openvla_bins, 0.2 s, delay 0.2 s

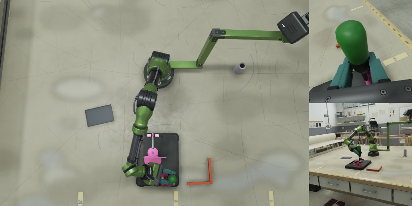R 76 347 1155, 82 30 49, -25 95 -17, 36. Camera 1364, 1 -18 -98

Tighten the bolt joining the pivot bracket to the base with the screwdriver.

128 128 129 128 128 128 55
